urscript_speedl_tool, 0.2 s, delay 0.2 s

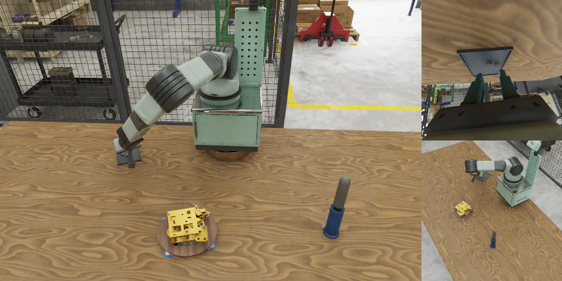R -370 758 1054, -34 70 63, -88 0 -48, 36. Camera 806, -2 57 82, 100 3 0

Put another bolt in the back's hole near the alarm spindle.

speedl(in_tool([0.021, 0.000, 0.021, 0.00, 0.00, 0.00]), a=5)
rq_move(202)
